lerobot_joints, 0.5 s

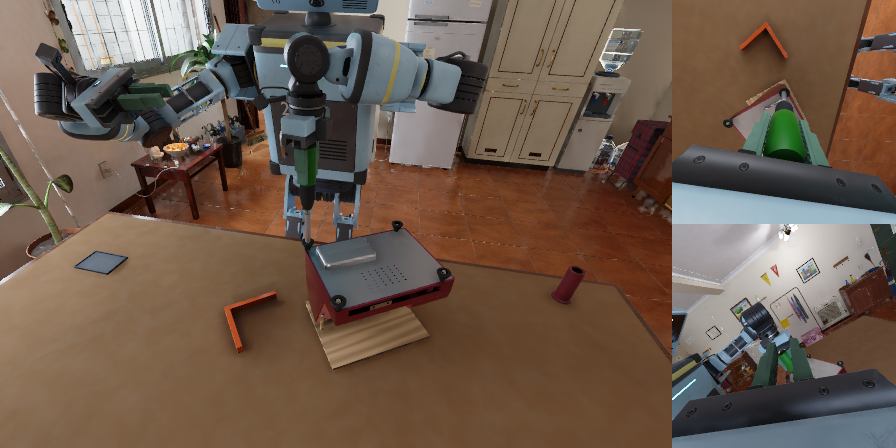R joints 70 33 -32 76 -43 69 -42, 550 -141 520, 2 99 10, 94 2 -34, 18. L joints 106 23 -83 90 -84 99 -32, 474 88 374, 0 0 -100, -99 17 -1, 37. Torso joints 508. Base. Camera 1050 252 649, -82 -15 -55, -20 98 3
{"right_j1.pos": 70.1, "right_j2.pos": 33.0, "right_j3.pos": -31.8, "right_j4.pos": 76.0, "right_j5.pos": -43.3, "right_j6.pos": 69.2, "right_j7.pos": -41.7, "right_grip.pos": 17, "left_j1.pos": 106.4, "left_j2.pos": 23.4, "left_j3.pos": -83.4, "left_j4.pos": 89.9, "left_j5.pos": -84.1, "left_j6.pos": 98.8, "left_j7.pos": -32.3, "left_grip.pos": 34, "t1.pos": 508.1, "forward.pos": 0.0, "left.pos": 0.0, "turn_left.pos": 0.0}

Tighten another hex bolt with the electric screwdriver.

{"right_j1.pos": 69.9, "right_j2.pos": 33.1, "right_j3.pos": -31.7, "right_j4.pos": 76.0, "right_j5.pos": -43.3, "right_j6.pos": 69.2, "right_j7.pos": -41.7, "right_grip.pos": 17, "left_j1.pos": 108.7, "left_j2.pos": 22.4, "left_j3.pos": -82.9, "left_j4.pos": 73.4, "left_j5.pos": -85.1, "left_j6.pos": 102.0, "left_j7.pos": -47.6, "left_grip.pos": 0, "t1.pos": 508.7, "forward.pos": 0.0, "left.pos": 0.0, "turn_left.pos": 0.0}
